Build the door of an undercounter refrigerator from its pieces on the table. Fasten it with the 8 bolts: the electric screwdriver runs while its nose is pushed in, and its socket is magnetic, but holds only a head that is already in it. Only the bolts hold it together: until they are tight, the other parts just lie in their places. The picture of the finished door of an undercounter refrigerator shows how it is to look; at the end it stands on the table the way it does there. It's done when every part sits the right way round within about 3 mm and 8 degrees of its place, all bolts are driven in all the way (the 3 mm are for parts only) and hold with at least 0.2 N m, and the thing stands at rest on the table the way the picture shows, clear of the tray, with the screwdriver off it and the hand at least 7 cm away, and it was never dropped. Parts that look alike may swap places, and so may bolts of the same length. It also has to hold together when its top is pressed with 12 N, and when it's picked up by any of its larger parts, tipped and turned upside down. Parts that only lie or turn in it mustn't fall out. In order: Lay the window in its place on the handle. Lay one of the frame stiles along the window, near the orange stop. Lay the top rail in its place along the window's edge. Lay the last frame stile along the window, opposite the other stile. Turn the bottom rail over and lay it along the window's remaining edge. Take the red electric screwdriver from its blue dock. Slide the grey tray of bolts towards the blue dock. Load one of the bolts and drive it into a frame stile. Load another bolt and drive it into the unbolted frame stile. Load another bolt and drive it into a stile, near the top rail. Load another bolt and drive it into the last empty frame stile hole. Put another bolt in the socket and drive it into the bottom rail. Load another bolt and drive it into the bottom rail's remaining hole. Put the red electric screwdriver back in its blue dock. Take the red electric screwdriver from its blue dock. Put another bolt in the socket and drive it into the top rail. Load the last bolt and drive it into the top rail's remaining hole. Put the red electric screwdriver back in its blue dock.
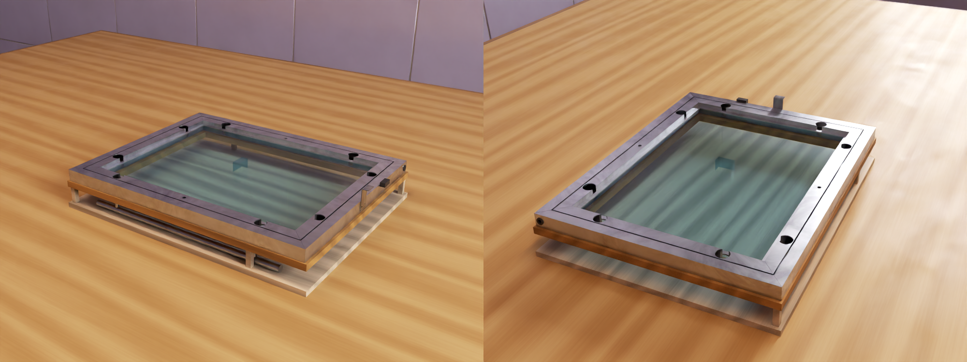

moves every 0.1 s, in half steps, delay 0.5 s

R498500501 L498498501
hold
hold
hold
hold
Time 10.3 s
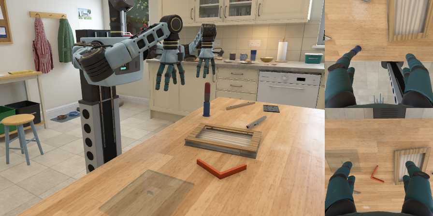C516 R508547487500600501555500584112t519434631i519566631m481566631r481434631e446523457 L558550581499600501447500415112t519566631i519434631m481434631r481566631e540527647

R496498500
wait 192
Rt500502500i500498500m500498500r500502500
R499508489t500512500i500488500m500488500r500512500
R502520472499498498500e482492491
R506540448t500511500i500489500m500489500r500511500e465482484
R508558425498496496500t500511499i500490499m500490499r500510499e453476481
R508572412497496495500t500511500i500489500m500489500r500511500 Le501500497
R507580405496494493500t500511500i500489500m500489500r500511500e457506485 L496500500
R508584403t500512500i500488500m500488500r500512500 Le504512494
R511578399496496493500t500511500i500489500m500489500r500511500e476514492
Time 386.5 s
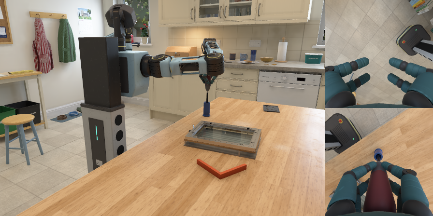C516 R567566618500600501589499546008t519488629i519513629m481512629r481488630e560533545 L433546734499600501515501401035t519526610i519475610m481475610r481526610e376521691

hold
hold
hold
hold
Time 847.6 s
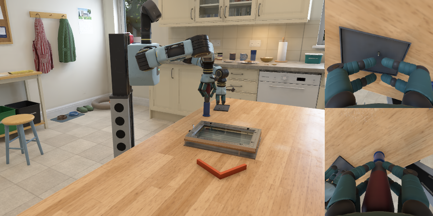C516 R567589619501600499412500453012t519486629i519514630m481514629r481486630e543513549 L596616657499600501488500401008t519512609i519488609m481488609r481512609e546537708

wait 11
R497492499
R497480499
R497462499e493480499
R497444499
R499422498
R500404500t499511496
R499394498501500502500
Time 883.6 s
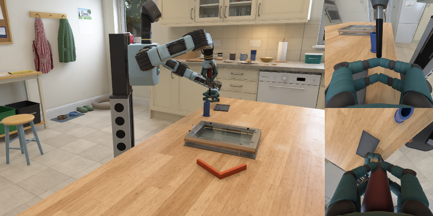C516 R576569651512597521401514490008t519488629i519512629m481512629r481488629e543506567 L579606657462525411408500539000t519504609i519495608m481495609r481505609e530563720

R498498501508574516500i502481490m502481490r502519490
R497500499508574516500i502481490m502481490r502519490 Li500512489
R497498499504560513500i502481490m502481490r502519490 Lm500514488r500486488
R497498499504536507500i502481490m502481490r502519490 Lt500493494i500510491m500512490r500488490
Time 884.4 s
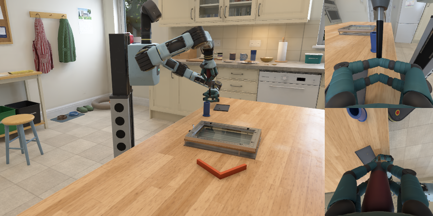C516 R576570651510598519429494570008t519488629i519512629m481512629r481488629e542503570 L579607657462525411408500539000t519504608i519495608m481495609r481505609e530563720

Ri502481490m502481490r502519490 Lt500492493i500512489m500514488r500486488
Ri502481490m502481490r502519490 Lt500491493i500513489
Ri502481490m502481490r502519490 Lt500491492i500513488m500515487r500485487
Ri502481490m502481490r502519490 Li500514487r500485486
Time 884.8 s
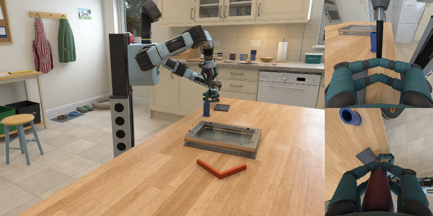C516 R576570651510598519437492577008t519488629i519512629m481512629r481488629e541503571 L579607657462525411408500539000t519504608i519495608m481495609r481505609e530563720

R497498499500502500500i502481490m502481490r502519490 Lm500515486
Ri502481490m502481490r502519490
Ri502481490m502481490r502519490
Ri502481490m502481490r502519490
Ri502481490m502481490r502519490
Ri502481490m502481490r502519490
Ri502481490m502481490r502519490
Ri502481490m502481490r502519490
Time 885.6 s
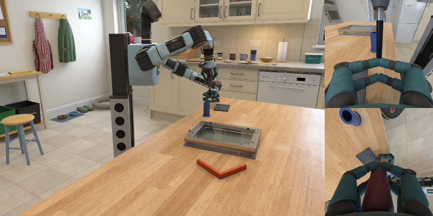C516 R576570651510598519438491578008t519488629i519512629m481512629r481488629e542503571 L579607657462525411408500539000t519504608i519495608m481495609r481505609e530563720

Ri502481490m502481490r502519490
Ri502481490m502481490r502519490
Ri502481490m502481490r502519490
Ri502481490m502481490r502519490
Ri502481490m502481490r502519490
Ri502481490m502481490r502519490
R496496497i502481490m502481490r502519490 Li500513488m500515487r500485487
Ri502481490m502481490r502519490 Lt500496495i500507492m500508491r500492491
Ri502481490m502481490r502519490 Lt500506499i500497498m500497498r500503498
Ri502481490m502481490r502519490 Lt500511501i500489501m500490500r500510500
Ri502481490m502481490r502519490 Lt500512502i500488502m500490501r500510501
Ri502481490m502481490r502519490
Ri502481490m502481490r502519490
Ri502481490m502481490r502519490 Lt500501500m500498500r500502500
Ri502481490m502481490r502519490
R498494496i502481490m502481490r502519490 Lt500499500
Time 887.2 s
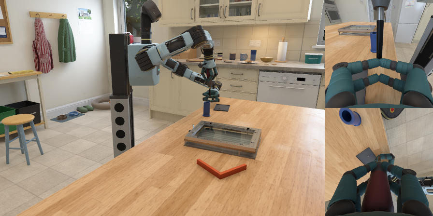C516 R576570651510598519438491578008t519488629i519512629m481512629r481488629e541503571 L579607657462525411408500539000t519509608i519493607m481492608r481508608e530563720

R498492496i502481490m502481490r502519490
R497484495i502481491m502481491r502519491
R495478494i502481491m502481491r502519491
R494472492i502481490m502481490r502519490
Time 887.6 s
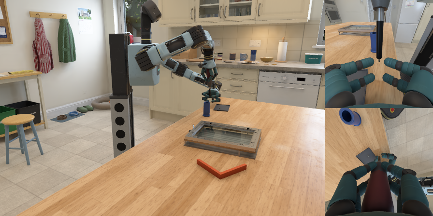C516 R576570651510598519438491578008t519488629i519512629m481512629r481488629e541503571 L579607657462525411408500539017t519517609i519484609m481484609r481516609e530563720

R494474492i502481490m502481490r502519490
R496480493i502481490m502481490r502519490
Ri502481490m502481490r502519490
Ri502481490m502481490r502519490
R497496499i502481490m502481490r502519490
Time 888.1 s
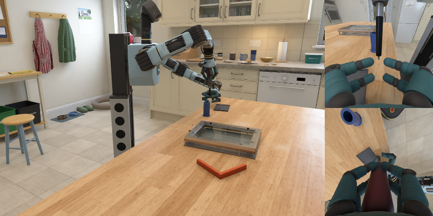C516 R576568651510598519438491578008t519488629i519512629m481512629r481488629e541502570 L579607657462525411408500539016t519516609i519483609m481484609r481516609e530563720

Ri502481490m502481490r502519490
Ri502481490m502481490r502519490
Ri502481490m502481490r502519490
Ri502481490m502481490r502519490
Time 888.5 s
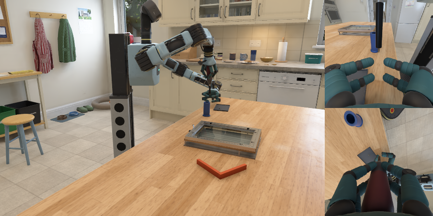C516 R576565650510598519438491578008t519488629i519512629m481512629r481488629e541501569 L579607657462525411408500539016t519516609i519483609m481484609r481516609e530563720

Ri502481490m502481490r502519490
Ri502481490m502481490r502519490
Ri502481490m502481490r502519490
Ri502481490m502481490r502519490
Ri502481490m502481490r502519490
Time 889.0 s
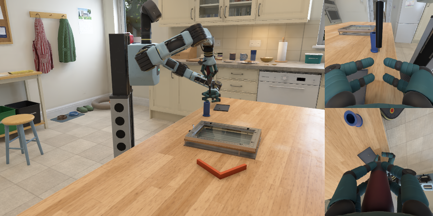C516 R576565650510598519438491578008t519488629i519512629m481512629r481488629e541500569 L579607657462525411408500539016t519516609i519483609m481484609r481516609e530563720

Ri502481490m502481490r502519490
Ri502481490m502481490r502519490
Ri502481490m502481490r502519490
Ri502481490m502481490r502519490
Ri502481490m502481490r502519490
Ri502481490m502481490r502519490
Ri502481490m502481490r502519490
Ri502481490m502481490r502519490
Ri502481490m502481490r502519490
Ri502481490m502481490r502519490
Ri502481490m502481490r502519490
Ri502481490m502481490r502519490
Ri502481490m502481490r502519490
Ri502481490m502481490r502519490
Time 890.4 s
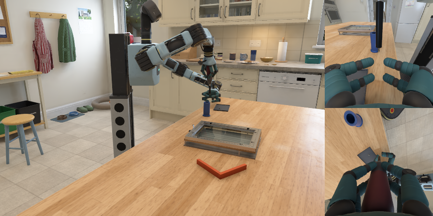C516 R576565650510598519438491578008t519488629i519512629m481512629r481488629e541501569 L579607657462525411408500539016t519516609i519483609m481484609r481516609e530563720

Ri502481490m502481490r502519490
Ri502481490m502481490r502519490
Ri502481490m502481490r502519490
Ri502481490m502481490r502519490
Ri502481490m502481490r502519490
R496492497i502481490m502481490r502519490
R497488495500498500500i502481490m502481490r502519490 L498496501
R499486480500496500500i502481490m502481490r502519490 L506488513501502497500
R502488463500492500500i502481490m502481490r502519490 L515480526503506492500t500496500i500504500m500504500r500496500
R506494435497488499500i502481491m502481491r502519491 L522482523508516471500t500498498i500503498m500503498r500497498
R507500410496484500500i502481491m502481491r502519491 L526490507514528446500t500495496i500508495m500507495r500492495
R508504389496482500500i502481490m502481490r502519490 L530502488521542421500t500492494i500512492m500511492r500489492
R510506379496480500500i502481490m502481490r502519490 L533508477526552403500i500512492m500511492r500489492
R513506376494478501500i502481490m502482490r502519490 L534512470530562394500i500508496m500508496r500492496e527456491
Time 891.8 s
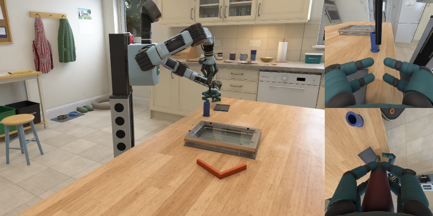C516 R576564649510598519437492577008t519488629i519512629m481512629r481488629e540500568 L580606658462525411408501539016t519516609i519483609m481484609r481516609e530563720

R513506376494478501500i502481490m502482490r502519490 L533512468533570395500t500504505i500494506m500494506r500506506
R514506378494478501500i502481490m502482490r502519490e474512419 L532514466534580401500t500505505m500494506
R511508377493478499500i502481490m502482491r502519490 L534514465537590408500
R512506374493478499500i502481490m502482491r502519490 L533514464541596420500
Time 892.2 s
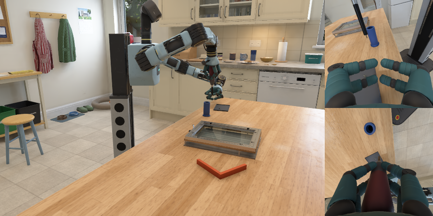C516 R577564634508598518430493571007t519488629i519512629m481512629r481488629e540500557 L585605660459545421421525556000t519509605i519493604m481492604r481507604e534558718

R511506372493478499500i502481490m502482491r502519490 L532514464547600428500e538462441
R511504372494478501500i502481490m502482491r502519490 L528514466548594439500
R509506373492476502500i502481490m502482491r502519490 L524516472545584447500
R510506375491476500500i502481490m502482491r502519490 L517520480533562462500
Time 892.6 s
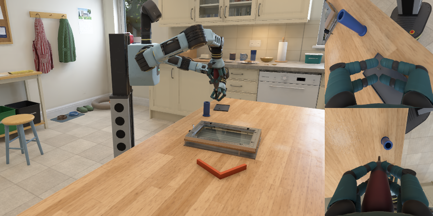C516 R580566613506598516421495561007t519488629i519512629m481512629r481488629e536502541 L591608654470580449475545586004t519511609i519490608m481490608r481510608e538552716

R513506376493478499500i502481490m502482491r502519490e463518451 L508528489520538477500
R515506377493478499500i502481490m502482491r502519490 L500524496508516489500
R517506376493478499500i502481490m502482491r502519490
R517506376493478499500i502481490m502482491r502519490
